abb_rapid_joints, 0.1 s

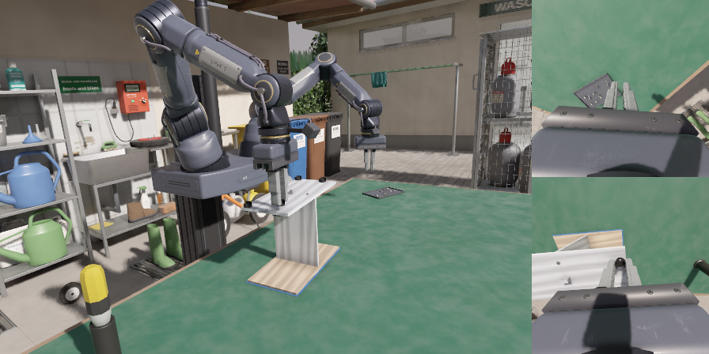R joints 28 37 22 89 -39 59 5, 505 -336 223, 0 0 -100, 10 -100 0, 19. L joints 55 45 44 103 115 -56 -38, 426 372 142, -3 2 -100, -87 -49 1, 9. Torso joints 595. Base. Camera 929 -908 436, -61 76 -23, 79 61 -7
T_ROB_R: MoveAbsJ [28.4,36.7,21.9,88.6,-38.7,58.7,4.6], vmax, fine, tool0;
T_ROB_R: g_MoveTo 18.9;
T_ROB_L: MoveAbsJ [55.3,44.5,44.0,103.0,115.1,-56.3,-37.5], vmax, fine, tool0;
T_ROB_L: g_MoveTo 9.5;
Set_torso [595.3];
Set_base [0.0,0.0,0.0];

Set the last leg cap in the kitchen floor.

T_ROB_R: g_MoveTo 0.0;
T_ROB_L: MoveAbsJ [58.7,46.0,40.8,97.9,116.4,-54.7,-32.4], vmax, fine, tool0;
T_ROB_L: g_MoveTo 9.7;
